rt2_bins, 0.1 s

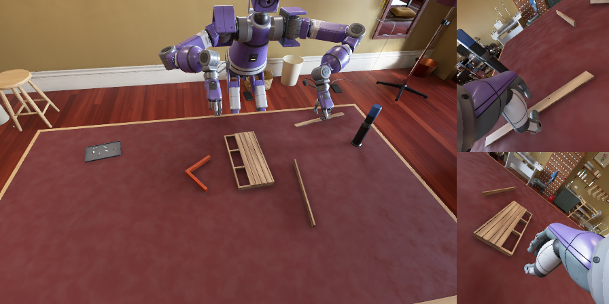R 512 -279 141, 0 0 -100, 100 0 0, 27, tips 15 26 125, 24 68 126, 7 68 126, -10 40 66. L 484 265 22, -1 0 -100, -98 -19 1, 18, tips 17 -24 106, 17 -70 107, 6 -43 74, -10 -40 66. Base. Camera 1376 -371 789, -67 12 -73, 15 99 2

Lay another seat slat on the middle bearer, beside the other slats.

0 128 128 128 128 128 128 185 128 128 128 128 128 128 128 128 128 128 128 128 128 128 123 128 128 128 207 128 128 128 128 128 128 128 128 128 128 128 128 128 128 128
